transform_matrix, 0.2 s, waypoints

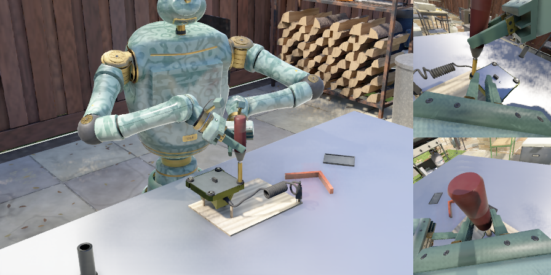R 568 -3 984, 42 72 -56, 86 -51 0, 36. L 492 13 928, 79 -49 -36, -55 -83 -7, 15. Base. Camera 1804 -674 1623, -84 38 -40, 42 91 -2
right matrix: 0.280 0.862 0.423 0.568 0.480 -0.507 0.716 -0.003 0.831 0.002 -0.556 0.984; gripper: 0.036
left matrix: 0.268 -0.549 0.791 0.492 -0.250 -0.833 -0.494 0.013 0.930 -0.065 -0.361 0.928; gripper: 0.015
base: 0.000 0.000 0.000

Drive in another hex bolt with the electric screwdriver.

right matrix: 0.287 0.861 0.419 0.568 0.487 -0.508 0.710 -0.004 0.825 0.000 -0.566 0.979; gripper: 0.000
left matrix: 0.269 -0.550 0.791 0.492 -0.250 -0.833 -0.494 0.013 0.930 -0.065 -0.361 0.928
